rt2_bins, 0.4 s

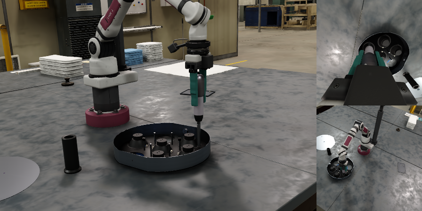R 461 26 156, 0 -1 -100, 21 -98 0, 35. Camera 1169 -741 435, -73 63 -27, 66 75 -5

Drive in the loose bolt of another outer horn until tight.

0 128 128 127 128 128 128 254
